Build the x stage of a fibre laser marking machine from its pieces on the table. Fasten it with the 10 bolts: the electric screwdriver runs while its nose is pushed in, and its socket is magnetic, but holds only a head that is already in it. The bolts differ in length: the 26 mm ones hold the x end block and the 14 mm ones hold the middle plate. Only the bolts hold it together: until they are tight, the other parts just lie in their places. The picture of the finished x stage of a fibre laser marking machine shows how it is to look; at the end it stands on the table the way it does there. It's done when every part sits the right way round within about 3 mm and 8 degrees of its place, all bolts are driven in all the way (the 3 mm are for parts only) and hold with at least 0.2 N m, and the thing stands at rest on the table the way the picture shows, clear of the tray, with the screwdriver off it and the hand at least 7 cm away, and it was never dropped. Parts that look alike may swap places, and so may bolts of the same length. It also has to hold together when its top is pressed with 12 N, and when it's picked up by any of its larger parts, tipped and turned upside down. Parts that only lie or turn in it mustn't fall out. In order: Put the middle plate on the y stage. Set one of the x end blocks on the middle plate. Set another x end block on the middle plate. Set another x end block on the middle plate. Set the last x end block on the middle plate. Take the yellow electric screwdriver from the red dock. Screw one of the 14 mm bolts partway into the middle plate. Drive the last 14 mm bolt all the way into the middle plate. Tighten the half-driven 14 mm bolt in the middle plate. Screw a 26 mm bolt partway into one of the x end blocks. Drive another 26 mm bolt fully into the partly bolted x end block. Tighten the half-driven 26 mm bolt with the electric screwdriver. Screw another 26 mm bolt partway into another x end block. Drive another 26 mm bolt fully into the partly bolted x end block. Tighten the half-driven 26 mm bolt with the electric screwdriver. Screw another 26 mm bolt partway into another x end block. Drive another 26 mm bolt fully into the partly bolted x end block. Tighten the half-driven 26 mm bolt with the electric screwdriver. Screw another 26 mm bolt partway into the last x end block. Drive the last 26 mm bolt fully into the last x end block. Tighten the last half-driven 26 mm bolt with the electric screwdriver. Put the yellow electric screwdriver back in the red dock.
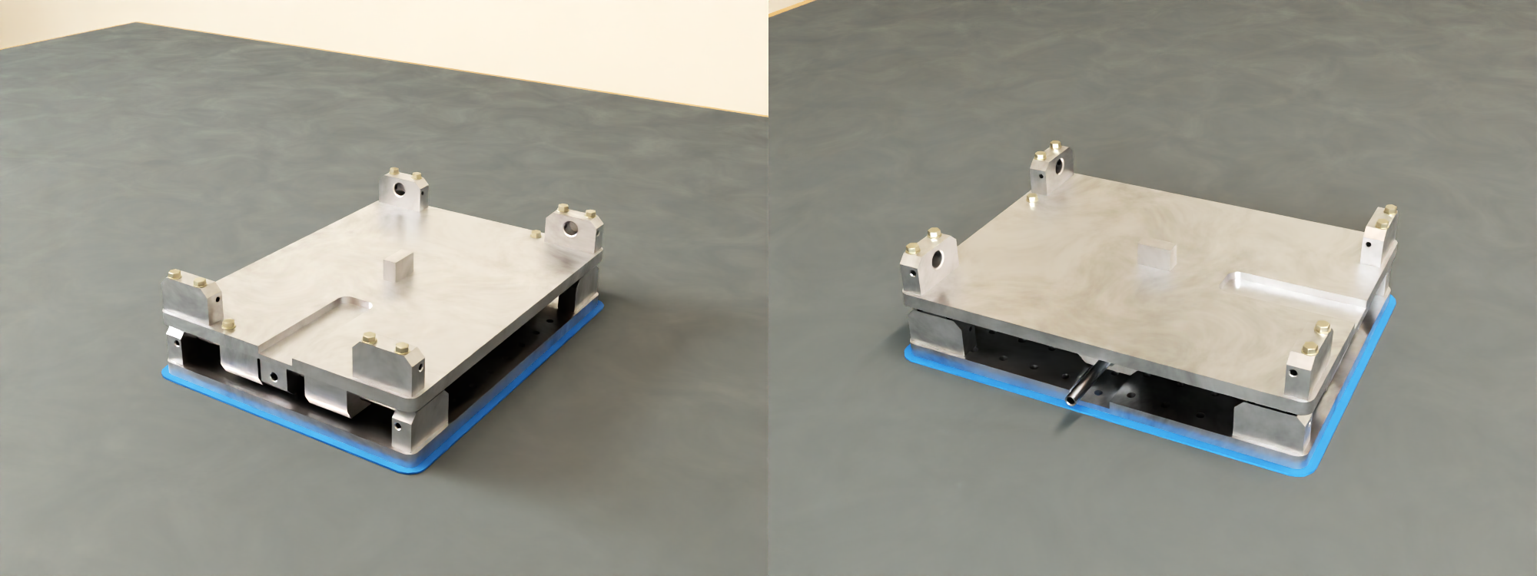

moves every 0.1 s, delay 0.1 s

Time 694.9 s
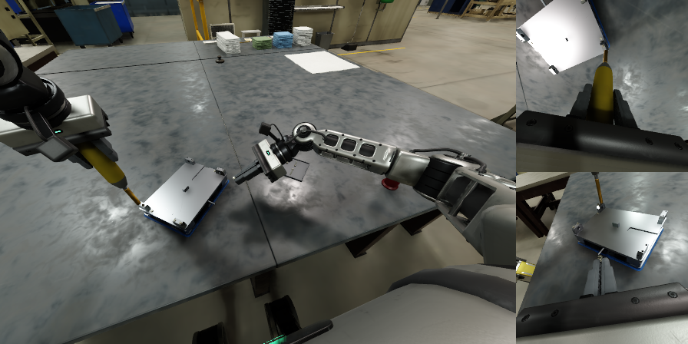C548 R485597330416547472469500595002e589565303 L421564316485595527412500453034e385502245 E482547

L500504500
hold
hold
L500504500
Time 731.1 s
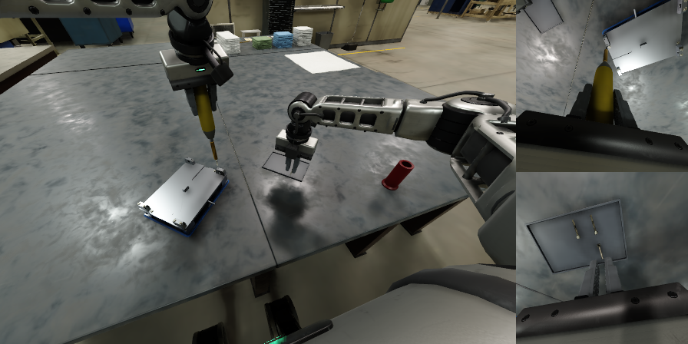C548 R528610353500600499589500454011e587543313 L468555350486595526412500453034e430499280 E482547

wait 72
R501503502 L501500498
R503507505501499500500 L501502496
R504509505 L500503497
R503508504500499500500 L500503499
R501507503 L500502500
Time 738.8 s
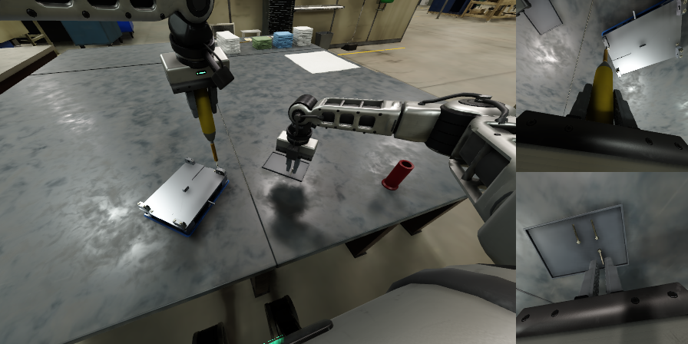C548 R529613355500600500589500455011e587544313 L468556349486595527412500453034e429499280 E482547

R501506502 L501502500
R501505501
R500504500 L500501499
L500501499
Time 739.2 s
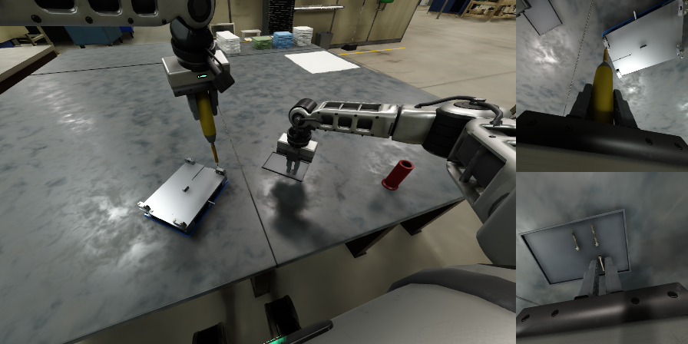C548 R530615355500600500590500456011e586545313 L469557349486595527412500453034e429500280 E482547

R500501500 L500501500
hold
hold
R500501500500500500489
